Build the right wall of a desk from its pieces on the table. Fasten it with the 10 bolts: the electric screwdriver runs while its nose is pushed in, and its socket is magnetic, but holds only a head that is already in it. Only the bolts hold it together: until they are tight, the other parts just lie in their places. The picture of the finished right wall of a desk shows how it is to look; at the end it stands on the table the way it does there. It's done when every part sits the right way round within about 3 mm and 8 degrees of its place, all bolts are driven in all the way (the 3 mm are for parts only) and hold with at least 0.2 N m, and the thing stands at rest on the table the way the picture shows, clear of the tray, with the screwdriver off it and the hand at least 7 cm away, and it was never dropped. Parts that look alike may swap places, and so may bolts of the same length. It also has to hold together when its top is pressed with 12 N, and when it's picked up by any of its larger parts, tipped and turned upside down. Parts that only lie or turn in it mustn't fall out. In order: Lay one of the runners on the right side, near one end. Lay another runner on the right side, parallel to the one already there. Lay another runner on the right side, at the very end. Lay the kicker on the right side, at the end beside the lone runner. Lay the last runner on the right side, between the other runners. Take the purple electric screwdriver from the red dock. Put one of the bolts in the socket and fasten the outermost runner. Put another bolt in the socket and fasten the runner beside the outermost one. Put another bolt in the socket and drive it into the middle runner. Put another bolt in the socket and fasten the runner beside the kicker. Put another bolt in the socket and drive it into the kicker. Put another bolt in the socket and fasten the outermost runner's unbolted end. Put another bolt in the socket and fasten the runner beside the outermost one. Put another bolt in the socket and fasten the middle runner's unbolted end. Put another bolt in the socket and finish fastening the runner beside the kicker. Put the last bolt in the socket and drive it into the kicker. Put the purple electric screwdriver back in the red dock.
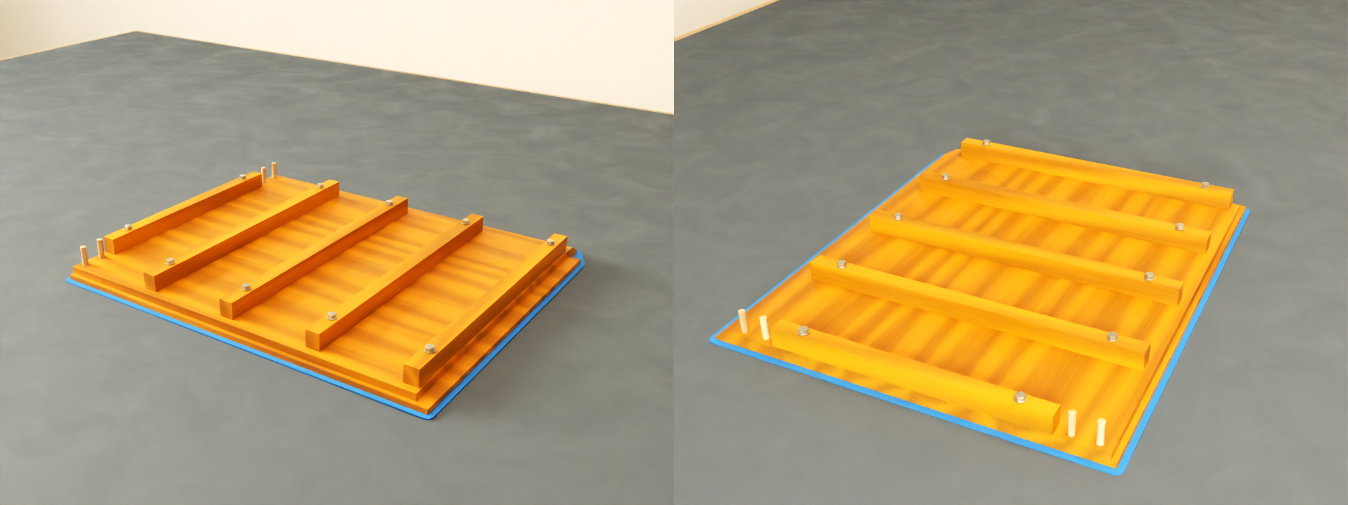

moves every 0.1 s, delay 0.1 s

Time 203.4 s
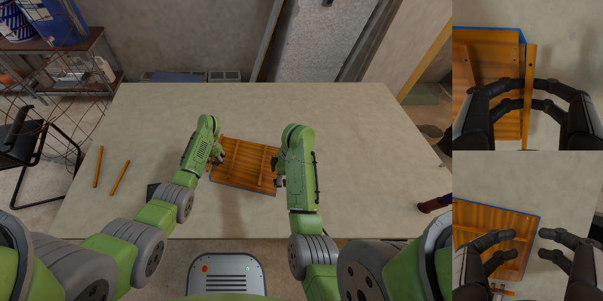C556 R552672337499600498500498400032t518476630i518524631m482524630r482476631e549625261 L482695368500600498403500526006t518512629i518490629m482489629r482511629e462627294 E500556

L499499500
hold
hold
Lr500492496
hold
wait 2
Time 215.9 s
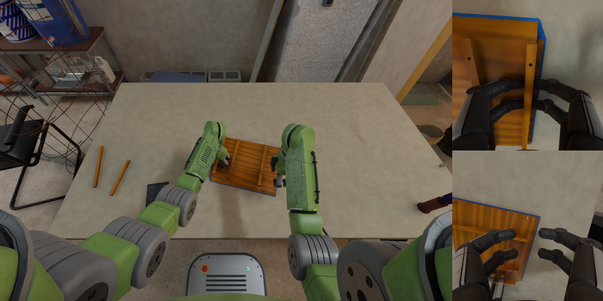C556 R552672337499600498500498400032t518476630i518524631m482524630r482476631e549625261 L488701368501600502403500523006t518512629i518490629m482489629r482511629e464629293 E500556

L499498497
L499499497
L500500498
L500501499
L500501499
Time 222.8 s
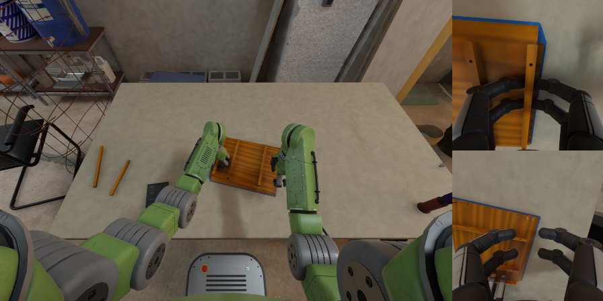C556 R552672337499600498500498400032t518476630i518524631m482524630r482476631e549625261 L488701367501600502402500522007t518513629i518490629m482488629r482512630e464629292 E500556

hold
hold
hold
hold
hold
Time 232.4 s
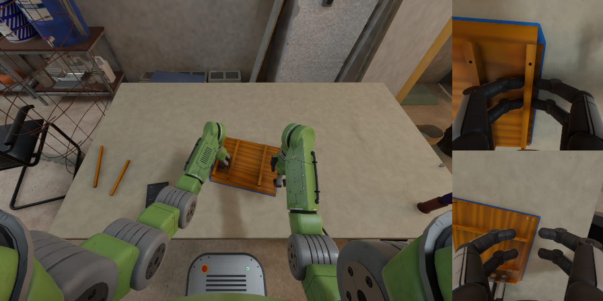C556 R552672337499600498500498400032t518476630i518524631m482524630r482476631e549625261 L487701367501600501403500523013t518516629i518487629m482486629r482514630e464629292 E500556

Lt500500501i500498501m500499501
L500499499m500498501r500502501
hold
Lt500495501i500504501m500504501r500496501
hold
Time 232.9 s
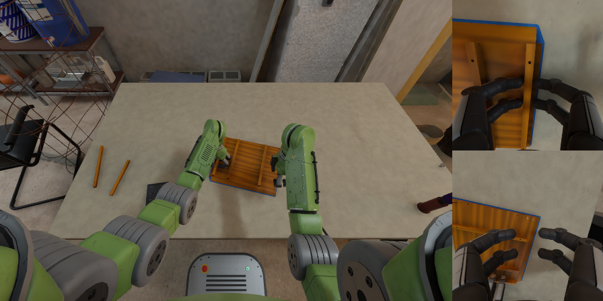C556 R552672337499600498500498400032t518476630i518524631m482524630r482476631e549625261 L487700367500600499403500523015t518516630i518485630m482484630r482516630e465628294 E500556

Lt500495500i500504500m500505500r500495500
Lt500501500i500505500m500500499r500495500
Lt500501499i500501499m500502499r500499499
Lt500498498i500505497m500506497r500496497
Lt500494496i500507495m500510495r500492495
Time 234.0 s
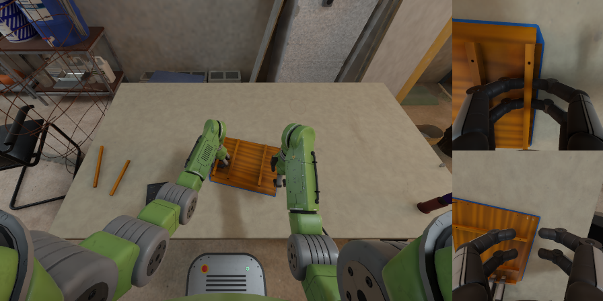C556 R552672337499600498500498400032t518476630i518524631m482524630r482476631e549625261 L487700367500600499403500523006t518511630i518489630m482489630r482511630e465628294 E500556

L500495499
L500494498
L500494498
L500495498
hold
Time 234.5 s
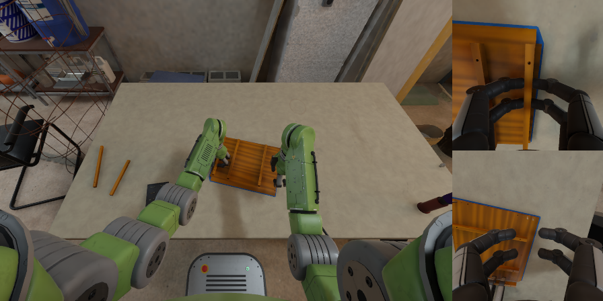C556 R552672337499600498500498400032t518476630i518524631m482524630r482476631e549625261 L488698367500600499403500523006t518511630i518489630m482489630r482511630e465628294 E500556

hold
hold
hold
hold
hold
hold
hold
hold
hold
hold
Lt500495498
hold
hold
hold
hold
Lr500490494
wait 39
L500500500
L500502501500501500500
L499503502500502500500
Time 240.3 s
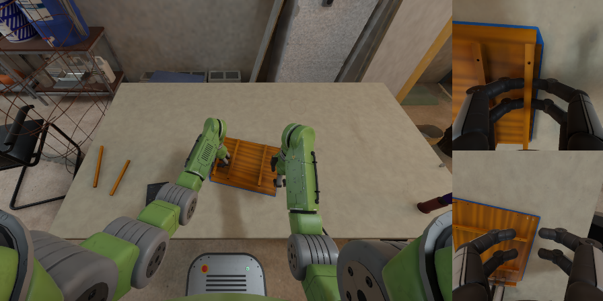C556 R552672337499600498500498400032t518476630i518524631m482524630r482476631e549625261 L488698367500600499403500523006t518511630i518489630m482489630r482511630e465628294 E500556

L499504502
L500503501
L500504499
L500504498
L500504498
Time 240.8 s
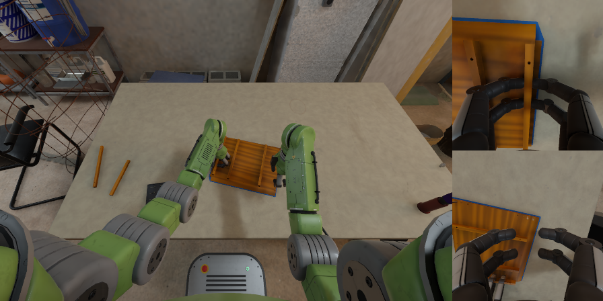C556 R552672337499600498500498400032t518476630i518524631m482524630r482476631e549625261 L488700368499600498403500524006t518511630i518489630m482489630r482511630e465627295 E500556

L500504499
L500499499
Li500508496
hold
hold
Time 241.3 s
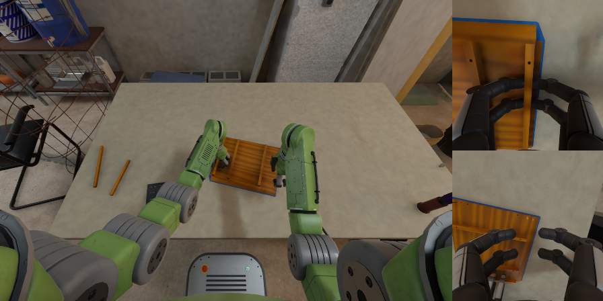C556 R552672338499600498500498400032t518476630i518524631m482524630r482476631e549625261 L488701368500600498403500524006t518511630i518489630m482489630r482511630e465627295 E500556

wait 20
Lt500496498m500508496
Lt500498499i500503499m500504499r500495498
Lt500501500i500500501m500500501r500500501
Lt500501500i500499500m500499500r500501500
Lt500502500i500498500m500498500r500502500
Lt500502499i500497499m500497499r500502499
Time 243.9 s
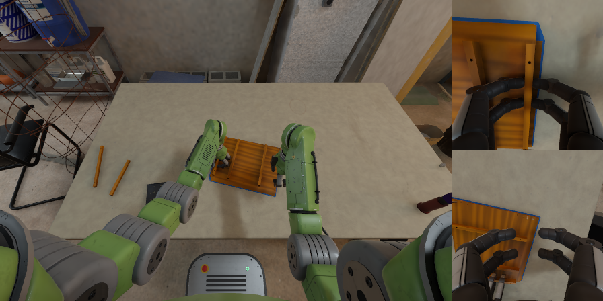C556 R552672338499600498500498400032t518476630i518524631m482524630r482476631e549625261 L488700368500600499403500524009t518513630i518488630m482488631r482512631e465627295 E500556

Lt500504500i500495500m500495500r500504500
Lt500506500i500493500m500492500r500507500
hold
Li500495500m500495500
hold
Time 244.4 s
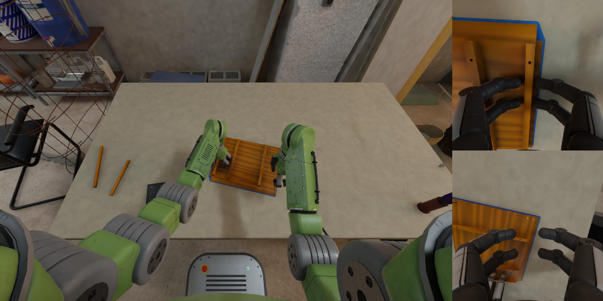C556 R552672337499600498500498400032t518476630i518524631m482524630r482476631e549625261 L488701368500600499403500524021t518519630i518482630m482481630r482519630e465627295 E500556

Lm500500501
Li500500501
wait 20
Lm500500499
hold
hold
Lm500500501
hold
hold
hold
hold
hold
hold
hold
hold
hold
hold
hold
hold
hold
hold
hold
hold
Lm500499499
hold
Lm500499500
Lm500500501
hold
Lm500501500
hold
hold
hold
hold
Li500501501
hold
hold
hold
hold
hold
hold
hold
hold
hold
Li500499500
Li500499500
hold
hold
hold
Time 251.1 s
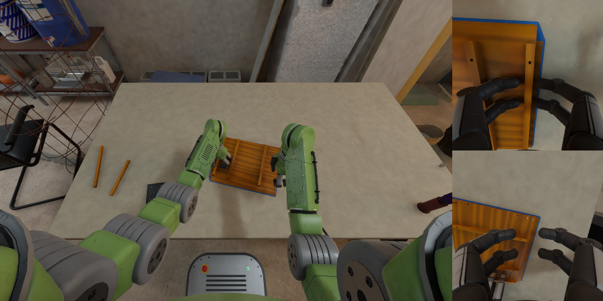C556 R552672338499600498500498400032t518476630i518524631m482524630r482476631e549625261 L488700368500600498403500524024t518520630i518480631m482480630r482520630e465627295 E500556

Li500500501
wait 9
L499496499t500502500i500498500m500498500r500502500
L498484499
L493474497t500503500i500497500m500497500r500503500
L481471492
L468477487499499500500i500499500
L458487484499498500500
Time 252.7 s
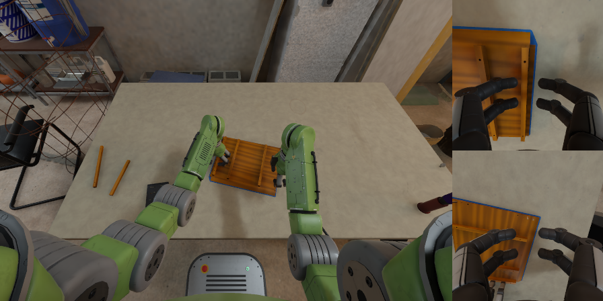C556 R552672337499600498500498400032t518476630i518524631m482524630r482476631e549625261 L484692366500600499403500524029t518523630i518477631m482477631r482523630e463628292 E500556

L454496481499497500500
L451498480499497500500
L450496480
L449495480500498501500
L449496480500497501500
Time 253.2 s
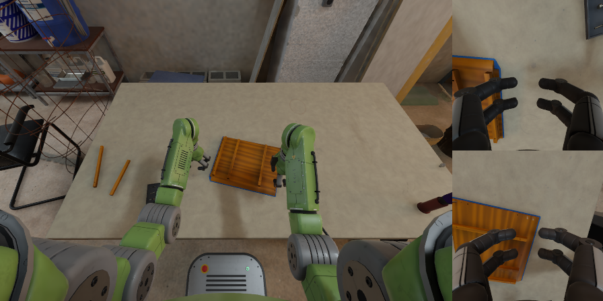C556 R552672338499600498500498400032t518476630i518524631m482524630r482476631e549625261 L461688357501600498402501521030t518523630i518477631m482477631r482523631e453633281 E500556

L449497479499497500500
L450498479499498500500
L451499479499498501500
L453499479499497501500
L454501480
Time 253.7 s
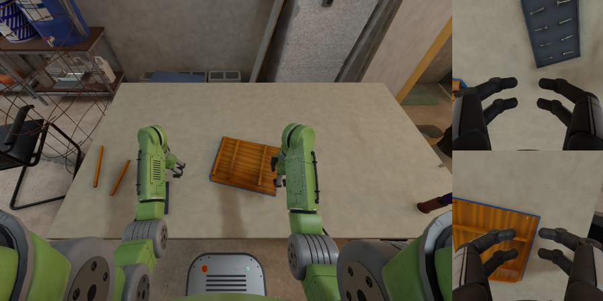C556 R552672338499600498500498400032t518476630i518524631m482524630r482476631e549625261 L435687347501600498401501516030t518523630i518477631m482477631r482523631e446635272 E500556

L454504480500498501500
L455509480
L459513481
L466512485
L476507490
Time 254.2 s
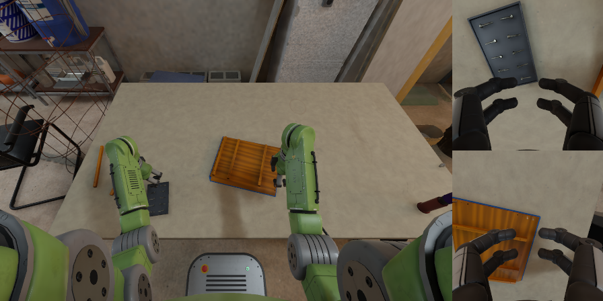C556 R552672338499600498500498400032t518476630i518524631m482524630r482476631e549625261 L412690337501600498401501513030t518523630i518477631m482477631r482523631e441636267 E500556

L488503495
hold
hold
hold
hold
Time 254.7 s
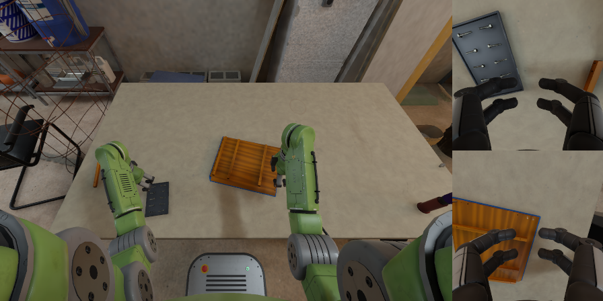C556 R552672338499600498500498400032t518476630i518524631m482524630r482476631e549625261 L406692335500600498401501513030t518523630i518477631m482477631r482523631e440637266 E500556

hold
hold
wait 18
L494499500
L481500500
L468500500500501500500
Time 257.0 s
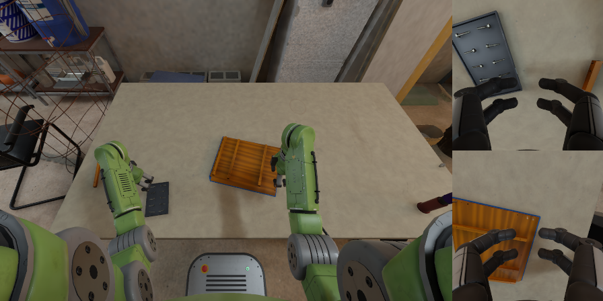C556 R552672338499600498500498400032t518476630i518524631m482524630r482476631e549625261 L404692335500600498401501513030t518523630i518477631m482477631r482523631e439637267 E500556

L459501500
L454501500
L451502501
L454505501500501501500
L462510501
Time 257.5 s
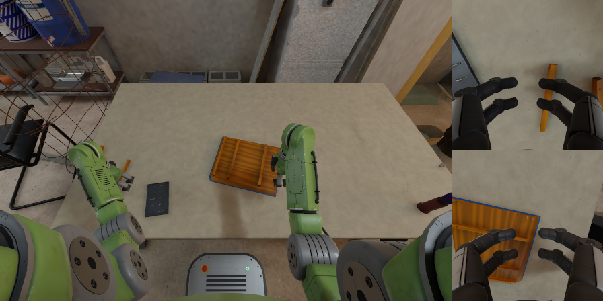C556 R552672338499600498500498400032t518476630i518524631m482524630r482476631e549625261 L381694336501600497401501514030t518523630i518477631m482477631r482523631e429633274 E500556

L474515500
L488517500
L499514500
L502507500
L502501499
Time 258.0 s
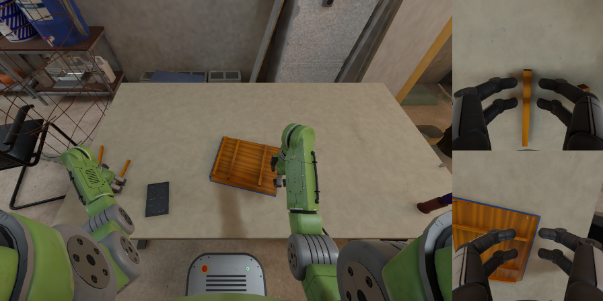C556 R552672338499600498500498400032t518476630i518524631m482524630r482476631e549625261 L372701336501600497401501515030t518523630i518477631m482477631r482523631e422631279 E500556

hold
hold
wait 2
L501500499
L501502499
L501504499
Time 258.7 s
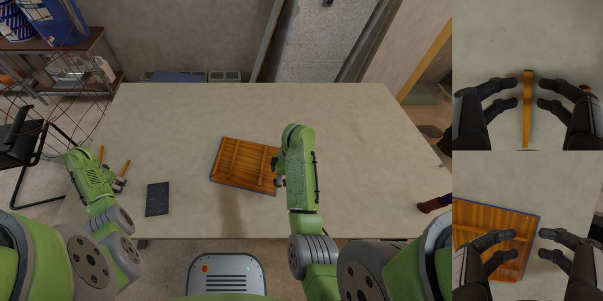C556 R552672338499600498500498400032t518476630i518524631m482524630r482476631e549625261 L372701336500600497401500515030t518523630i518477631m482477631r482523631e422631278 E500556

L501503499
L501501499
L501500499
Lt500495500i500505500m500504500r500496500
Lt500494500m500505500r500495500
Li500505500
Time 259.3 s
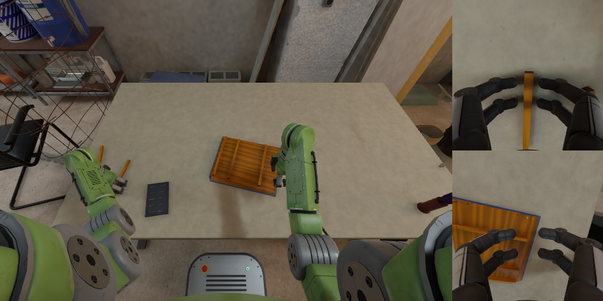C556 R552672338499600498500498400032t518476630i518524631m482524630r482476631e549625261 L372703336500600497401500515028t518522630i518478631m482477630r482523630e422631278 E500556

Lt500497500i500503500m500504500r500496500
Lt500501500i500502499m500502499r500498499
Lt500499499i500506498m500506498r500495498
Lt500495498i500510496m500509496r500491496
Lt500494497i500510495m500510496r500490496
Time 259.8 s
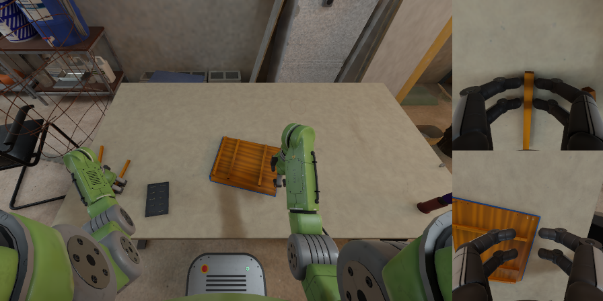C556 R552672338499600498500498400032t518476630i518524631m482524630r482476631e549625261 L372703336500600497401501515018t518518630i518484630m482484630r482517629e423632278 E500556

L500500499t500496499i500505498m500505498r500495498
Lt500497499i500505498m500506498r500493498
hold
L501500500m500506497
Lt500497498i500506497r500494497
hold
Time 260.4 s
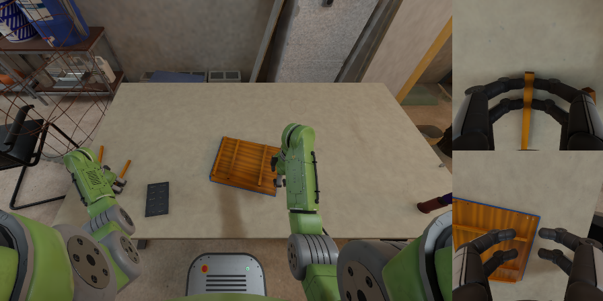C556 R552672338499600498500498400032t518476630i518524631m482524630r482476631e549625261 L372703336500600497401500515009t518514629i518489628m482488628r482512629e422632279 E500556

L501500499
hold
Lr500493497
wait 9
R498499501 L501495499
R493499503499500500500 L501484498
R488498506498500500500 L504471499501503500500r500493496
R484497508498500500500 L512462499501509500500t500497499
R481497509498500500500 L524464502500517500500
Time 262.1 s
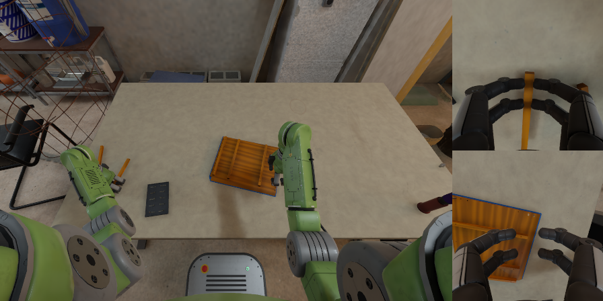C556 R549671339499600497500497400032t518476630i518524631m482524630r482476631e549625264 L373698336500600498401500517009t518514629i518489628m482488628r482513629e423631277 E500556

R479497510498500500500 L536475506500526500500
R479496512497500501500 L545487510500532500500
R478496513497500501500 L549494511501534500500
R478497514498500500500 L550496511502533501500
R478496514498500500500 L550497510505532502500
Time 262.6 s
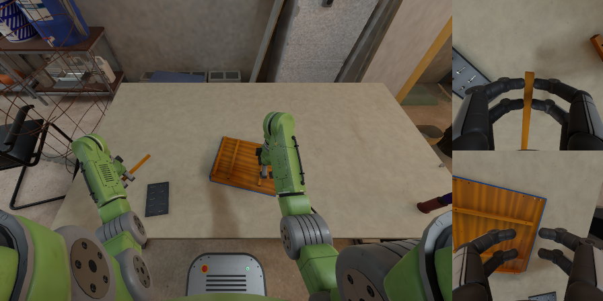C556 R538670345499600492500492400032t518476630i518524631m482524630r482476631e546622273 L391687340498600500419499559009t518514629i518489628m482488628r482512628e433632274 E500556

R478495513498500501500 L550495508507530503500
R478496511497500501500 L552494507510529503500
R478496510 L552494507512526504500
R477495510498500500500 L552495508514523505500
R477495511498500500500 L551495508517520506500
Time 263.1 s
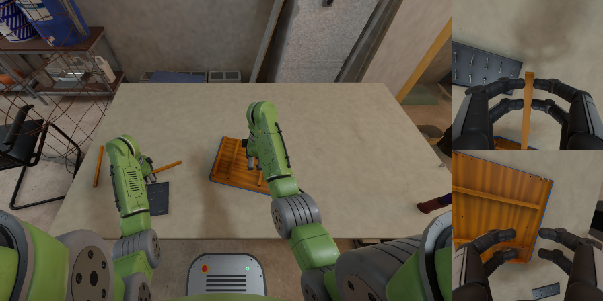C556 R526668352499599487500487401032t518476630i518524631m482524630r482476631e541618284 L417684345495599515461484591009t518514629i518489628m482488628r482512628e444636263 E500556

R478495511498500500500 L551495506519516505500
R482497510498500501500 L549494505521512504500
R485497508498500501500 L545495504523508502500
R489497506 L542496505524506501500
R493498503 L541497505524504501500
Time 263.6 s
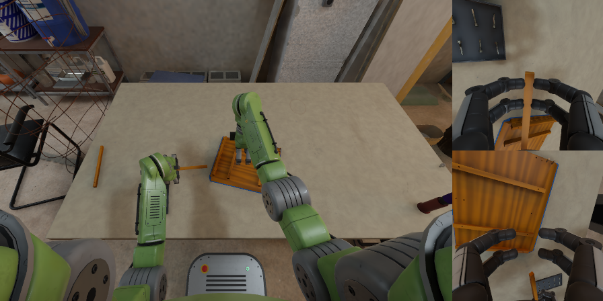C556 R515667358500598482500482402032t518476630i518524631m482524630r482476631e536614293 L443681350494587548489451587009t518514629i518489628m482488628r482512628e450640243 E500556

R496499501500500500500 L541498505524503501500
L541500506525503501500
L542501505525503501500
L543500504524503501500
L542498504524503501500
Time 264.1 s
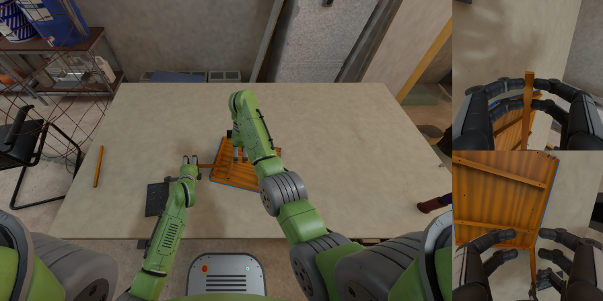C556 R513666359500598481500481402032t518476630i518524631m482524630r482476631e534613295 L464679354495560580496420560009t518514629i518489628m482488628r482512628e444641230 E500556

L541497506524504501500
L540497507523504501500
L536498506520503501500
L527498503515502501500
L514498501
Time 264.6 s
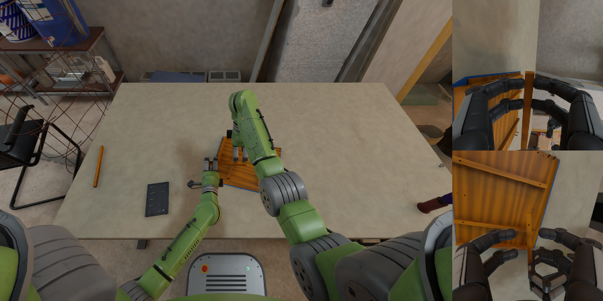C556 R513666359500598481500481402032t518476630i518524631m482524630r482476631e534613295 L485677358498524597501403524009t518514629i518489628m482488628r482512628e442645236 E500556

hold
hold
hold
hold
hold
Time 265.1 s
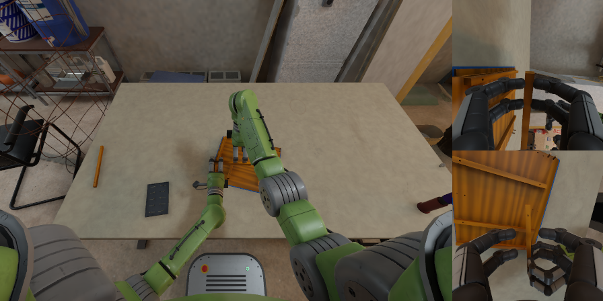C556 R513666359500598481500481402032t518476630i518524631m482524630r482476631e534613295 L489677358499518598501402518009t518514629i518489628m482488628r482512628e443645238 E500556

L500499499501500500500
hold
L500500499
hold
hold
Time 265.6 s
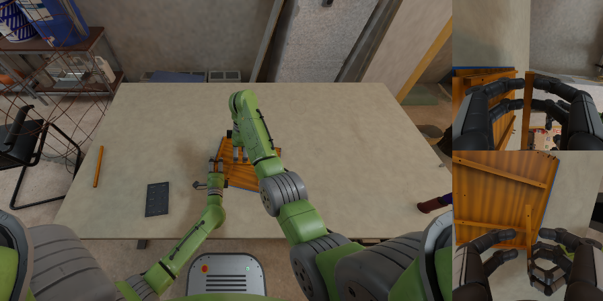C556 R513666359500598481500481402032t518476630i518524631m482524630r482476631e534613295 L488677358499517599501401517009t518514629i518489628m482488628r482512628e443645238 E500556

hold
Li500505498
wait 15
R497503498500500501500
R492510497500501502500
R489517496500501503500
R489522495500501503500
R492522495
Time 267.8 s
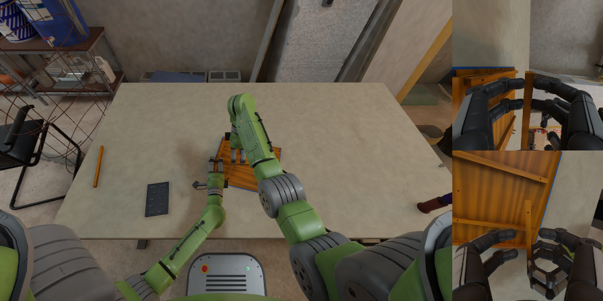C556 R510670358497598481499481402032t518476630i518524631m482524630r482476631e534616295 L488677358499517599501401517009t518514629i518489629m482488628r482512628e443645238 E500556

R497519495501500501500
R500512496
hold
R500500499
hold
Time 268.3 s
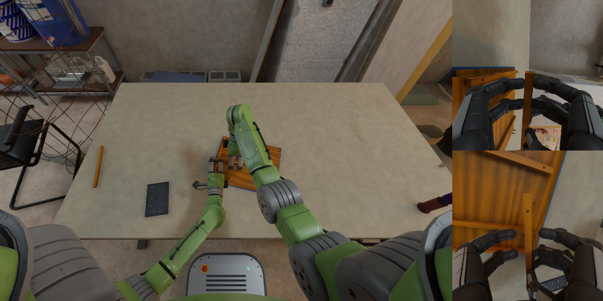C556 R508679357495598481500481402032t518476630i518524631m482524630r482476631e534620293 L488677358499517599501401517009t518514629i518489629m482488628r482512628e443645238 E500556

Li500506497
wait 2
Rt500505500i500496500m500496500r500504500
Rt500506500i500495500m500495500r500505500
Ri500495500r500505500 Lr500494497
Rt500503500i500495500m500495500r500505500
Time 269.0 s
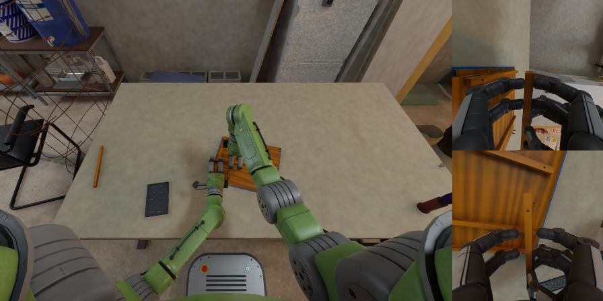C556 R508679357495598481500481402024t518481631i518521631m482521630r482480631e534620293 L488677358499517599501401517009t518514629i518489628m482488628r482512628e443645238 E500556

hold
Rt500498500i500498499m500499500r500502499
Rt500501499i500495498m500496498r500505498
Rt500504498i500491496m500492497r500509496
Ri500493497m500493497r500507497
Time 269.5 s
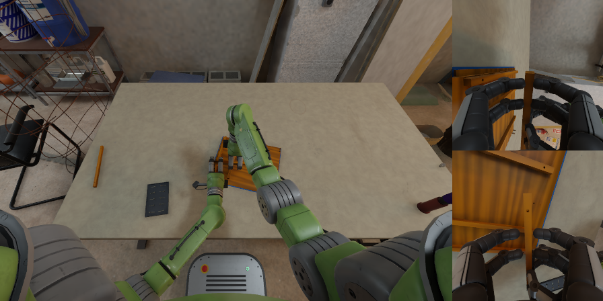C556 R508679357495598481500481402017t518482630i518515630m482516630r482485630e534620293 L488677358499517599501401517009t518514629i518489628m482488628r482512628e443645238 E500556

Rt500506498i500492497m500492497r500508497
Ri500494497m500494497r500507497 Li500505497
Rt500504498i500493497m500493497r500508496
Rt500503499r500509496
Ri500493497
Rm500493497
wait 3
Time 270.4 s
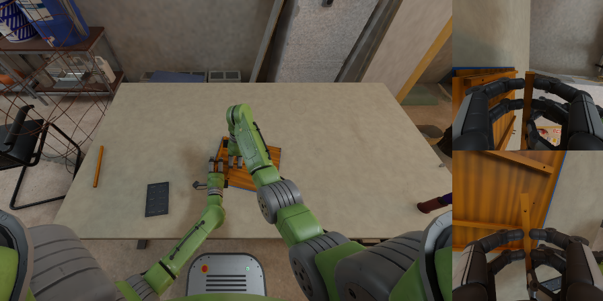C556 R508679357495598481499481402006t518488629i518510629m482511629r482489629e534620293 L488677358499517599501401517008t518514629i518489628m482488628r482512628e443645238 E500556

hold
hold
hold
hold
hold
hold
Li500505498
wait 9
Lt500498499i500504498m500505498r500495498
Lt500499500i500501500m500501500r500499500
Lt500501500i500499500m500499500r500501500
Lt500502500m500499500r500501500
Ri500493496 Lt500502500i500498500m500498500r500502500
Lt500503500i500497500m500498500r500503500
Lt500506500i500492500m500493500r500507500
Rr500509495 Lt500507501i500490501m500491501r500508501
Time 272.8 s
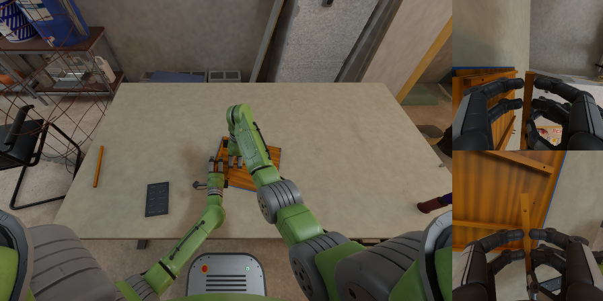C556 R508679357495598481499481402006t518488629i518510629m482510629r482489629e534620293 L488677358499517599501401517014t518517629i518487629m482485629r482515629e443645238 E500556

Lm500493501r500507501
Li500495501m500496501
Li500497501m500498501
Lr500501501
Rt500502500 L500499498r500501501
